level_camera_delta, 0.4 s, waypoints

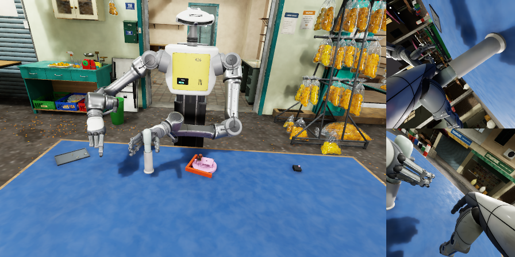R -377 504 800, 7 98 -20, 30 -21 -93, 53, tips 11 3 134, 16 98 135, 7 47 80, -11 44 71. L -181 481 764, -3 16 -99, 99 -12 -5, 94, tips 9 5 135, 23 -109 136, 5 -101 136, -13 -103 133. Base. Camera 628, 2 43 90, 100 -5 0

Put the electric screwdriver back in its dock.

R499501500500500500499t500500500i500500500m500500500r500500499 L501500500500500500510t499506499i501496499m502489499r502489498 B500500500
